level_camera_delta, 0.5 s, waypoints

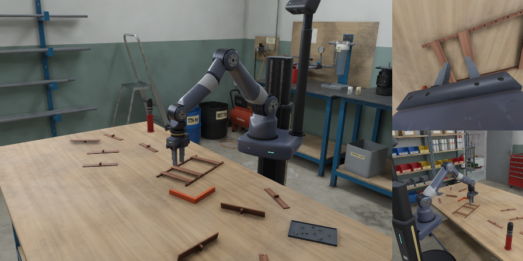R -77 597 1446, 0 100 0, 57 0 82, 39. Base. Camera 660, 0 30 95, 100 0 0

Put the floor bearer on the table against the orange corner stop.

R536515514500499500500
